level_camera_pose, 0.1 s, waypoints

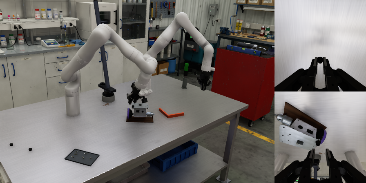R -3 649 1512, -29 86 41, -82 0 -57, 30. L 564 705 1969, 0 100 0, 71 0 -71, 14. Camera 804, 1 36 93, 100 -4 0
R499662628471586541418500443030 L641676742500600500571500429014

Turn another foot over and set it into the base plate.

R493656623472587541418501443030 L631674734499600499570500429000
